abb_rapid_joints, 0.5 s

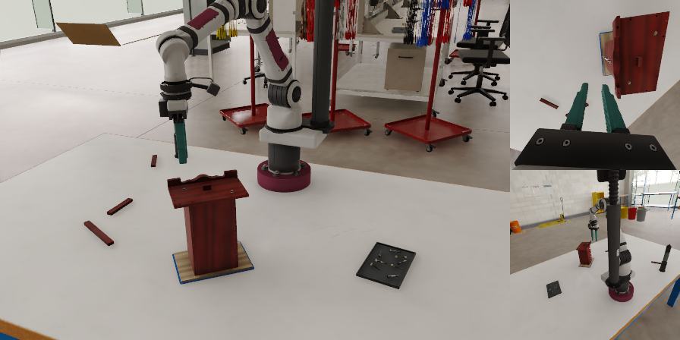R joints 14 25 85 -22 82 24, 422 -95 237, 2 2 -100, 88 47 3, 25. Camera 1274 463 649, -83 -37 -41, -40 92 -2
MoveAbsJ [13.6,25.4,84.7,-21.7,81.8,24.0], vmax, fine, tool0;
g_MoveTo 25.5;

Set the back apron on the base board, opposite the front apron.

MoveAbsJ [26.4,31.5,88.0,-18.9,71.4,37.8], vmax, fine, tool0;
g_MoveTo 28.5;
